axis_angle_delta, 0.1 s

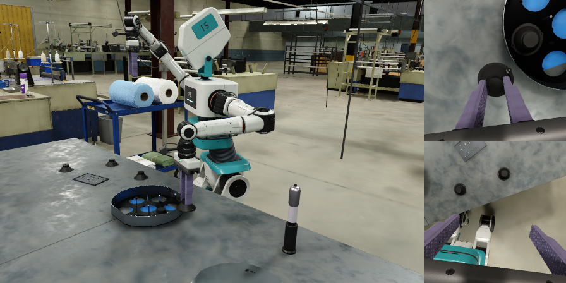R 405 -175 1262, 0 0 -100, 0 -100 0, 128. L 323 555 865, 0 2 -100, 14 -99 -2, 30. Base. Camera 647 1671 1409, -34 -90 -27, -94 34 3

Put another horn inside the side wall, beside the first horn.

right position: 0.0 0.0 0.0; rotation: 0.59 -0.79 -0.17 0.1
left position: 0.8 -5.1 0.0; rotation: -0.07 -0.06 -1.00 5.5; gripper: 2.2
base: 0.0 0.0 0.0
